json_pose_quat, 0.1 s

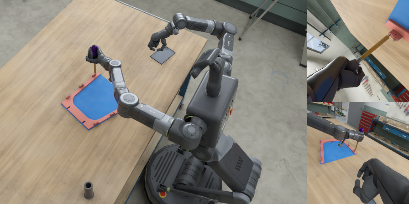R 450 -277 192, -12 33 -94, 94 35 0, 0, tips 17 36 106, 19 58 108, 7 44 74, -10 40 66, -21 39 60. L 791 -52 165, 93 35 -9, -34 93 16, 0, tips 36 -63 103, 20 -35 71, 6 -34 71, -9 -30 67, -21 -29 65. Base. Camera 1 1078 1631, 17 -57 -80, -89 -43 12
{"right": {"position": [0.450, -0.277, 0.192], "rotation": [0.147, -0.559, -0.809, -0.101], "gripper": 0.000, "thumb": [0.017, 0.036, 0.106], "index": [0.019, 0.058, 0.108], "middle": [0.007, 0.044, 0.074], "ring": [-0.010, 0.040, 0.066], "little": [-0.021, 0.039, 0.060]}, "left": {"position": [0.791, -0.052, 0.165], "rotation": [0.650, -0.076, 0.736, 0.173], "gripper": 0.000, "thumb": [0.036, -0.063, 0.103], "index": [0.020, -0.035, 0.071], "middle": [0.006, -0.034, 0.071], "ring": [-0.009, -0.030, 0.067], "little": [-0.021, -0.029, 0.065]}, "base": [0.000, 0.000, 0.000]}

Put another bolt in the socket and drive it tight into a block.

{"right": {"gripper": 0.001, "index": [0.018, 0.058, 0.108], "little": [-0.021, 0.039, 0.059]}, "left": {"position": [0.791, -0.052, 0.164], "rotation": [0.649, -0.076, 0.738, 0.172], "thumb": [0.034, -0.065, 0.102], "index": [0.022, -0.044, 0.057], "middle": [0.005, -0.043, 0.058], "ring": [-0.010, -0.041, 0.053], "little": [-0.021, -0.040, 0.047]}}
